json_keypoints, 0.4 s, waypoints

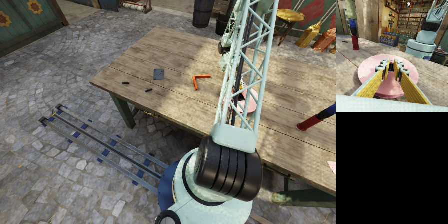R 304 -497 69, -88 42 -24, 43 90 0, 17. Base. Camera 41 174 664, 48 -29 -83, -51 -86 0
{"arm": {"points": [409.6, -547.4, 97.1, 296.3, -514.1, 68.8, 312.1, -480.9, 68.6]}, "base": [0.0, 0.0, 0.000]}

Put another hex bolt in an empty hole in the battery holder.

{"arm": {"points": [400.8, -543.5, 148.4, 301.4, -519.6, 82.2, 319.3, -482.1, 82.0]}, "base": [0.0, -0.1, 0.000]}
